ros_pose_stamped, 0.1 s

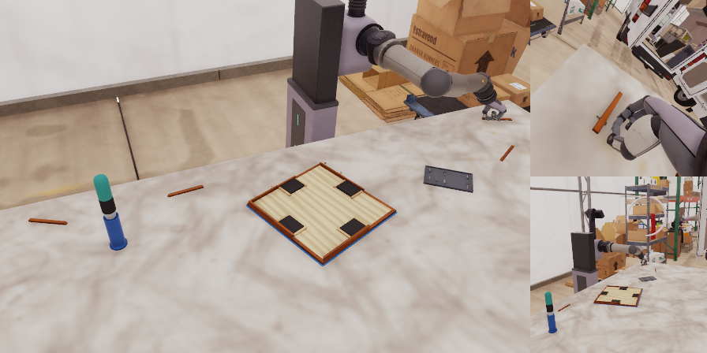R 467 -363 8, 5 12 -99, 91 -40 0, 0, tips 15 34 90, 16 43 92, 5 37 56, -8 35 50. Base. Camera -854 -1490 914, 27 74 -61, 94 -35 0
pose: {position: {x: 0.4672, y: -0.3631, z: 0.0080}, orientation: {x: -0.836, y: -0.545, z: -0.055, w: 0.037}}
gripper: {position: 0.0000}
thumb: {thumb_x: 0.0146, thumb_y: 0.0339, thumb_z: 0.0903}
index: {index_x: 0.0161, index_y: 0.0427, index_z: 0.0917}
middle: {middle_x: 0.0054, middle_y: 0.0367, middle_z: 0.0561}
ring: {ring_x: -0.0082, ring_y: 0.0347, ring_z: 0.0498}
base: {forward: 0.0000, left: 0.0000, turn_left: 0.000}

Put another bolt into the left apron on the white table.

pose: {position: {x: 0.4534, y: -0.3958, z: 0.0213}, orientation: {x: -0.851, y: -0.520, z: -0.059, w: 0.044}}
gripper: {position: 0.0007}
thumb: {thumb_x: 0.0146, thumb_y: 0.0283, thumb_z: 0.0903}
index: {index_x: 0.0151, index_y: 0.0498, index_z: 0.0917}
middle: {middle_x: 0.0055, middle_y: 0.0372, middle_z: 0.0597}
ring: {ring_x: -0.0082, ring_y: 0.0337, ring_z: 0.0544}
base: {forward: 0.0001, left: 0.0000, turn_left: 0.000}
